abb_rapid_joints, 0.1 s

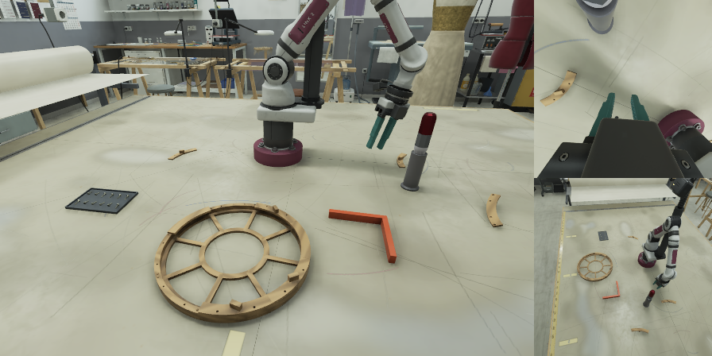R joints -83 30 114 -17 56 42, 46 309 86, 1 -21 -98, 47 -86 19, 30. Camera 882 136 418, -85 -17 -49, -19 98 -1
MoveAbsJ [-82.9,30.2,114.4,-17.4,55.8,42.1], vmax, fine, tool0;
g_MoveTo 29.6;

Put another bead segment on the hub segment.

MoveAbsJ [-88.8,33.7,108.5,-15.0,52.8,39.6], vmax, fine, tool0;
